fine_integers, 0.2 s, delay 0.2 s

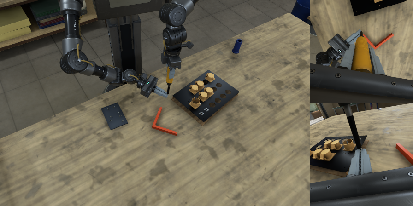R 544 62 104, 68 71 -18, 72 -69 0, 2. L 552 69 270, 0 0 -100, 100 -7 0, 30. Base. Camera 1242 -256 1047, -56 21 -80, 31 95 3
54424,6189,10353,-19180,-8209,-16014,161,55167,6882,26993,-22967,-21417,63,3019,0,0,0

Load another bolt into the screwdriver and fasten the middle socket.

54441,6193,10432,-19179,-8209,-16015,0,55092,6843,26409,-22967,-21414,72,0,0,-1,2
